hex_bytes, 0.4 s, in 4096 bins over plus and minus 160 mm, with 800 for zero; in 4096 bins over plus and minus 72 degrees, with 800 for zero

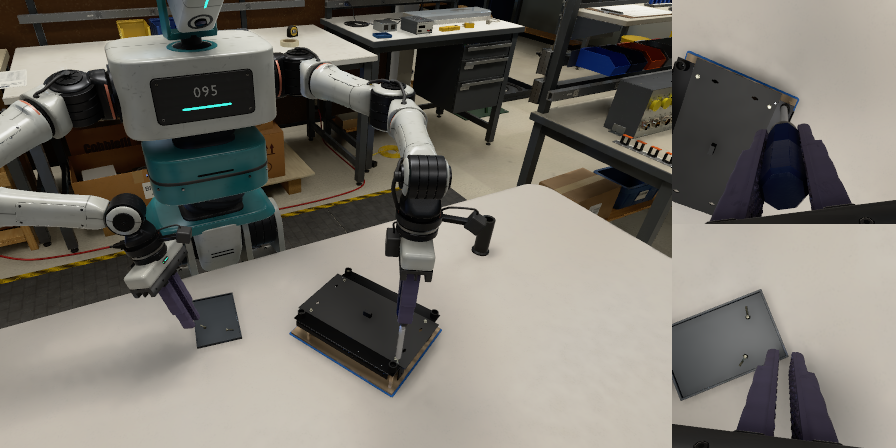R -284 699 667, 30 95 -5, -20 2 -98, 11. L 132 570 576, 0 100 0, -8 0 -100, 29. Base. Camera 782, 1 57 82, 100 -2 0

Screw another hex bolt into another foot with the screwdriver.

7AF71F8997A6707973D547F780481B800800800FFF800800800
